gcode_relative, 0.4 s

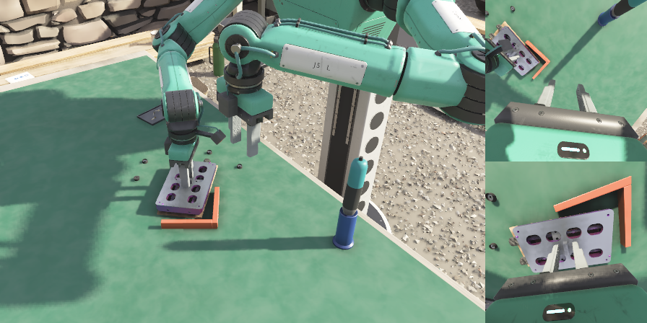R 570 66 806, 0 0 -100, 69 73 0, 26. L 561 301 1041, -1 -1 -100, 0 100 -1, 44. Base. Camera 975 887 1527, -46 -66 -59, -82 57 0

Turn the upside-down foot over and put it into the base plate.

T1 G91 G1 X25.1 Y-36.4 Z32.4 A8.1 B6.9 C-1.5 S48.3
